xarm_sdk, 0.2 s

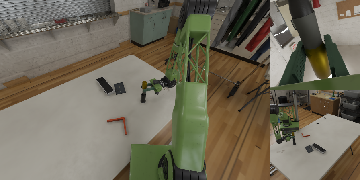R 553 159 170, -38 93 -1, -93 -38 4, 34. Base. Head 2 48. Camera 19 197 747, 67 2 -74, 3 -100 0
arm.set_servo_cartesian([553.3, 159.3, 169.6, 101.9, 87.8, -146.0])
arm.set_gripper_position(279)
base.move(0.0, 0.0, 0.0)
head.move(1.9, 47.9)

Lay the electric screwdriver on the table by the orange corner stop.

arm.set_servo_cartesian([553.5, 159.2, 169.6, 103.0, 88.0, -144.9])
arm.set_gripper_position(0)
base.move(0.1, 0.0, 0.0)
